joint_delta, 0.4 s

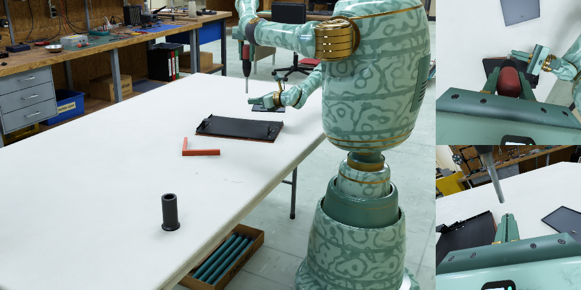R joints 51 29 -94 109 -2 -107 -46, 508 -109 80, 97 -9 -23, -9 -100 -1, 2. L joints 94 -17 -66 46 118 -133 13, 530 -106 260, 0 0 -100, -100 9 0, 36. Torso joints 296. Base. Camera -322 1530 648, 48 -79 -38, -86 -51 -2

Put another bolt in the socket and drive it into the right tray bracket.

R511499499487502515493498 L501500500501502499501490
